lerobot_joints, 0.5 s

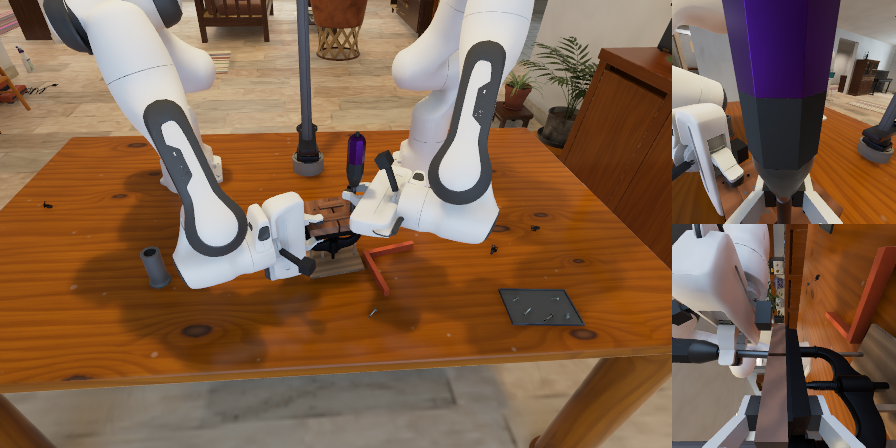R joints 3 40 19 118 79 81 -65, 471 15 133, -40 92 0, 0 0 -100, 34. L joints -7 24 17 130 69 93 30, 439 89 205, -47 -88 0, -88 47 5, 10. Camera 1118 3 669, -78 6 -63, 7 100 1
{"right_j1.pos": 2.5, "right_j2.pos": 40.1, "right_j3.pos": 19.0, "right_j4.pos": 118.1, "right_j5.pos": 79.4, "right_j6.pos": 81.2, "right_j7.pos": -65.3, "right_grip.pos": 42, "left_j1.pos": -7.0, "left_j2.pos": 24.4, "left_j3.pos": 16.6, "left_j4.pos": 130.1, "left_j5.pos": 69.4, "left_j6.pos": 92.8, "left_j7.pos": 29.9, "left_grip.pos": 13}

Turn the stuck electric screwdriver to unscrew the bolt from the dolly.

{"right_j1.pos": 2.5, "right_j2.pos": 40.1, "right_j3.pos": 19.0, "right_j4.pos": 118.2, "right_j5.pos": 79.4, "right_j6.pos": 81.4, "right_j7.pos": -65.1, "right_grip.pos": 0, "left_j1.pos": -8.4, "left_j2.pos": 16.0, "left_j3.pos": 17.5, "left_j4.pos": 143.3, "left_j5.pos": 88.8, "left_j6.pos": 85.0, "left_j7.pos": 24.0, "left_grip.pos": 1}
